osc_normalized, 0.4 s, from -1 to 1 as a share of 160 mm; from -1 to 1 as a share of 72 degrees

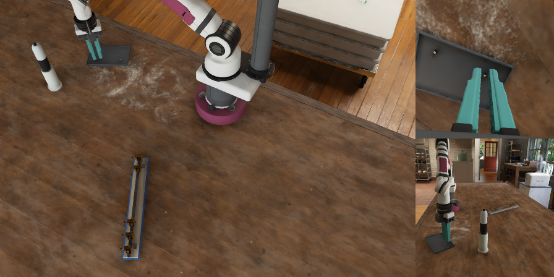R 39 -477 792, 0 0 -100, 71 -70 0, 10. Camera 763 382 1848, -48 -27 -84, -49 87 -1

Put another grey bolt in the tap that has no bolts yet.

[0.011, -0.001, -0.072, 0.000, 0.000, -0.003, 0.75]
